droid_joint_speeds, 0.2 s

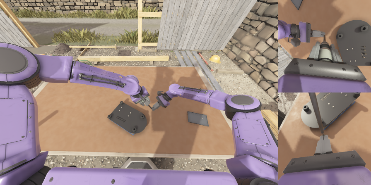R joints 87 35 59 75 -11 -69 93, 503 -102 77, -29 64 -71, 91 42 0, 2. L joints 127 16 48 108 -51 -35 104, 469 -31 218, 16 -38 -91, -39 82 -42, 34. Torso joints 773. Base. Camera 127 1 724, 64 1 -77, 2 -100 0

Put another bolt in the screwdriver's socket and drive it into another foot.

[0.00, 0.00, 0.00, -0.01, 0.01, -0.01, 0.00, 1.00, -0.01, -0.01, 0.00, -0.01, -0.01, 0.01, 0.00, 0.89, 0.000, 0.000, 0.000, 0.00]
